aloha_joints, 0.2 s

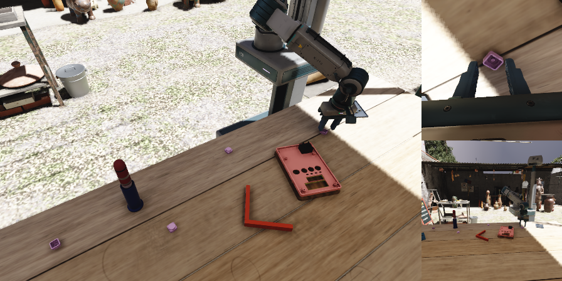R joints -40 71 61 89 -58 70 49, 183 518 37, -8 -17 -98, 91 -42 0, 37. Torso joints 505. Base. Camera 928 946 688, -35 -63 -69, -86 50 -2
[-0.693, 1.236, 1.062, 1.550, -1.018, 1.226, 0.860, 0.34, 0.505, 0.000, 0.000, 0.000]

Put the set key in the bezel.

[-0.667, 1.220, 1.092, 1.643, -1.140, 1.182, 0.612, 0.34, 0.504, 0.000, 0.000, 0.000]
